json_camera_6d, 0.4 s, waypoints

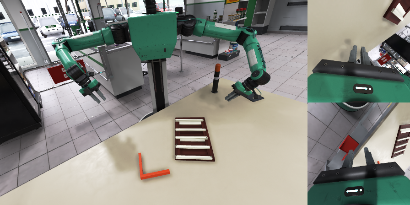R -322 -16 915, 51 72 48, 86 -43 -27, 33. L 475 -25 955, -52 55 65, -85 -34 -39, 12. Base. Camera 643, -11 -83 -55
{"right": {"position": [-0.322, -0.016, 0.915], "rotation": [-0.008, -0.549, 0.836, 0.862, -0.428, -0.273], "gripper": 0.033}, "left": {"position": [0.475, -0.025, 0.955], "rotation": [-0.008, 0.763, -0.647, -0.854, -0.341, -0.392], "gripper": 0.012}, "base": [0.000, 0.000, 0.000]}

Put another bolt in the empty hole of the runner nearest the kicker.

{"right": {"position": [-0.322, -0.016, 0.915], "rotation": [-0.008, -0.549, 0.836, 0.861, -0.428, -0.273], "gripper": 0.032}, "left": {"position": [0.567, -0.072, 1.018], "rotation": [0.331, 0.865, -0.378, -0.779, 0.024, -0.627], "gripper": 0.013}, "base": [0.000, 0.000, 0.000]}
